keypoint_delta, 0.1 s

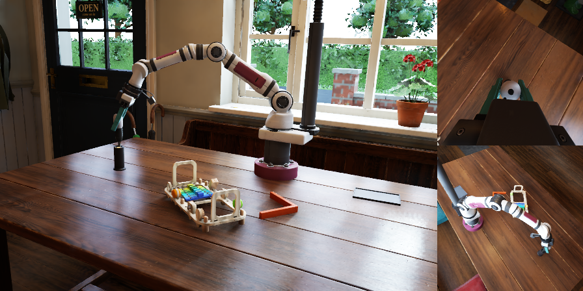R -385 299 1437, -43 90 1, 0 -1 100, 35. Camera 471, 1 24 97, 100 -3 0

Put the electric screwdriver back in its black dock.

R500500500500500533500500466
